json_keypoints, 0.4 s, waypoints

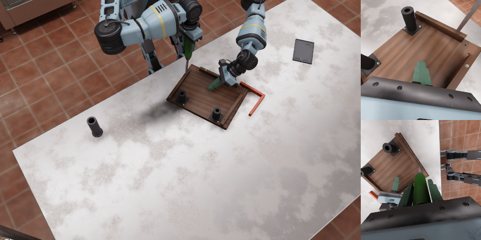R 407 -129 968, -1 0 -100, -100 -5 1, 36. L 543 -93 792, -24 -69 -69, -81 53 -25, 0. Base. Camera 1117 -696 1961, -39 29 -88, 59 81 1
{"right": {"points": [408.1, -129.4, 1088.1, 435.1, -127.5, 967.9, 379.1, -130.1, 968.4]}, "left": {"points": [571.9, -10.9, 874.4, 535.4, -88.0, 789.4, 551.5, -98.6, 794.4]}, "base": [0.0, 0.0, 0.000]}

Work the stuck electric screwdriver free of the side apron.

{"right": {"points": [407.5, -132.0, 1087.0, 432.4, -122.7, 966.7, 379.8, -141.6, 967.3]}, "left": {"points": [570.4, -10.8, 859.1, 533.7, -85.1, 771.8, 550.0, -96.1, 776.5]}}
